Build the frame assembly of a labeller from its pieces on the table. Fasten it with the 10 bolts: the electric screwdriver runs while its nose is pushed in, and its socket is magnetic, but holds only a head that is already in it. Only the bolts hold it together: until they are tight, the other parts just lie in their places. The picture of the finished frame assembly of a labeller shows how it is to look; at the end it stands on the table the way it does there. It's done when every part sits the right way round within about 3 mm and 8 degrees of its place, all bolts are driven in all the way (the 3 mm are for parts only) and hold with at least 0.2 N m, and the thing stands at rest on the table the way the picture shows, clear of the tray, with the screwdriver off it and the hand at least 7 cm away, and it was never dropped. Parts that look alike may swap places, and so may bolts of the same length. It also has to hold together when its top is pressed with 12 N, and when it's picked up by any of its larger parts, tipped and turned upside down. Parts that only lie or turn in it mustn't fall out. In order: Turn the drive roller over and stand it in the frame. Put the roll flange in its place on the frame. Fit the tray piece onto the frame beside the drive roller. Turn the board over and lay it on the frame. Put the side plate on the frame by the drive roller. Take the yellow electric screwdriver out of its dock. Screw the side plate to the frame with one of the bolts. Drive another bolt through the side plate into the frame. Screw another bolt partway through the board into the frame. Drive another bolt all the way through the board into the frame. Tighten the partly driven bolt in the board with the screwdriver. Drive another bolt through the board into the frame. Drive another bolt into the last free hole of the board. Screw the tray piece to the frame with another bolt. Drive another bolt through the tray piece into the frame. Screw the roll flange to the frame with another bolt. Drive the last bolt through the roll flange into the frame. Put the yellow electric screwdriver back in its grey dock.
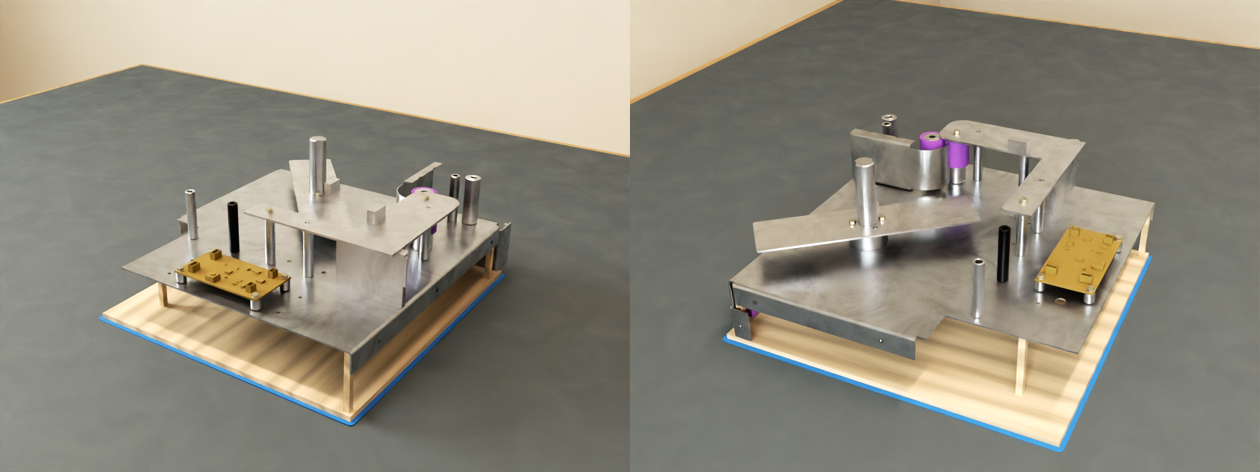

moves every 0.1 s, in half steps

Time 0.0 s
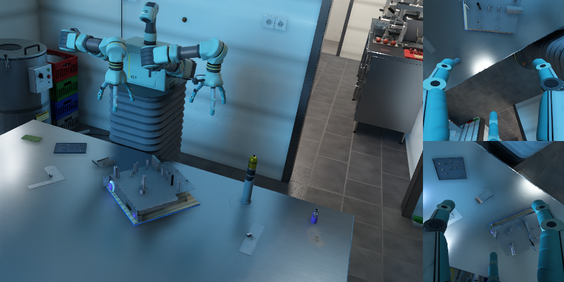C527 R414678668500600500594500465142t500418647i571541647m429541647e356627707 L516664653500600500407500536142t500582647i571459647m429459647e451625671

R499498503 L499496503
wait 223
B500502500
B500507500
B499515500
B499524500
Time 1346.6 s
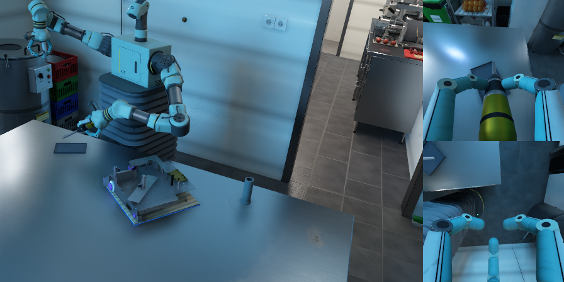C527 R300670769501600500444500583036t500474633i523513633m478513633e291638832 L371727692421559519492460591028t500524632i518492632m480489633e487696666

hold
Li483510488
hold
hold
hold
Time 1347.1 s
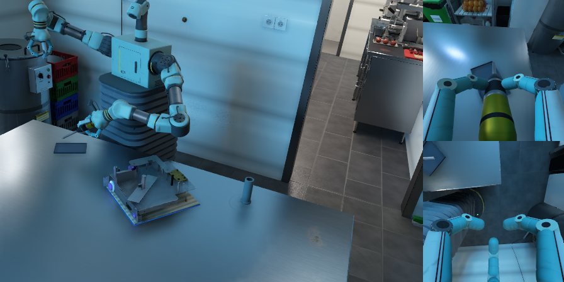C527 R300670768501600500444500583036t500474633i523513633m478513633e291638832 L371727691421559519492460591028t500524632i517492632m480489633e486696666

hold
hold
hold
hold
hold
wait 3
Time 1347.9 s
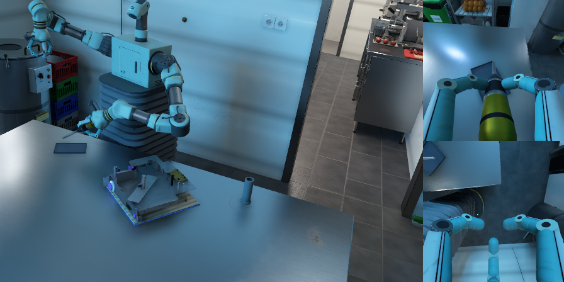C527 R300670768501600500444500583036t500474633i523513633m478513633e291638832 L371727691421559519492460591028t500524632i517492632m480489633e486696666

hold
hold
hold
hold
hold
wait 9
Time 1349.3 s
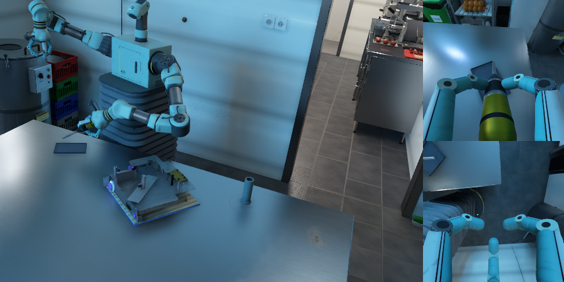C527 R300670768501600500444500583036t500474633i523513633m478513633e291638832 L371727691421559519492460591028t500524632i517492632m480489633e486696666

hold
hold
hold
hold
hold
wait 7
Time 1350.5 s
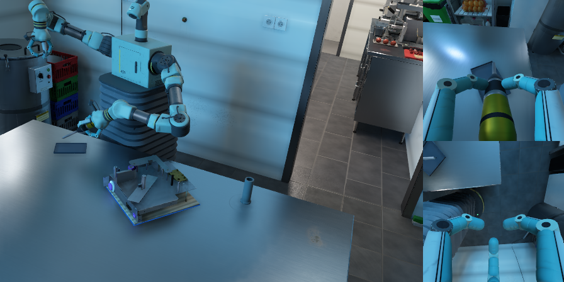C527 R300670768501600500444500583036t500474633i523513633m478513633e291638832 L371727691421559519492460591028t500524632i517492632m480489633e486696666

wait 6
Li483510487
hold
hold
hold
hold
hold
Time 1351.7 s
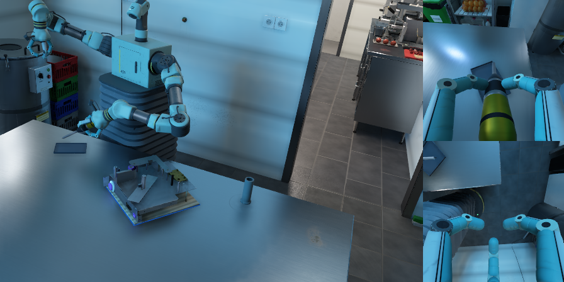C527 R300670768501600500444500583036t500474633i523513633m478513633e291638832 L371727691421559519492460591028t500524632i517492632m480489633e486696666

hold
hold
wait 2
L505494497
L513490491501498497500
L525482475501498493500
